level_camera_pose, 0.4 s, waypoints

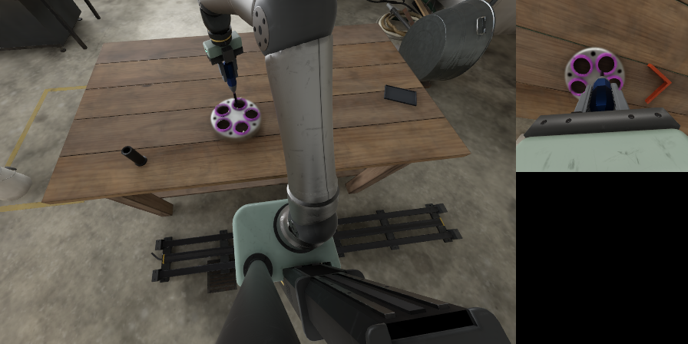R -103 434 579, 6 100 3, 88 -6 46, 33. Base. Camera 631, 0 91 40, 100 0 0
R474609395506600503588494546033 B500500500

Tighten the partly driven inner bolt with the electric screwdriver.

R476608394501600500589499546023
